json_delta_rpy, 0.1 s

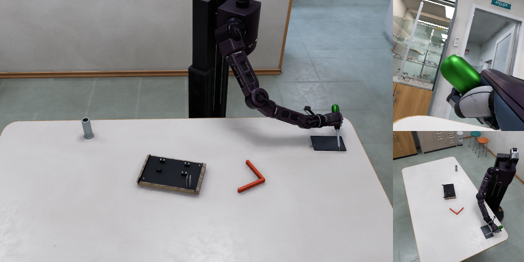R 606 22 59, 33 72 -61, 74 20 64, 0, tips 29 54 86, 17 31 58, 4 30 58, -8 26 54, -18 26 52. Base. Camera 819 -1646 1328, -39 64 -66, 85 53 1

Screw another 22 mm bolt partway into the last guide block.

{"arm": {"position": {"x": 0.1, "y": 0.3, "z": -0.3}}}
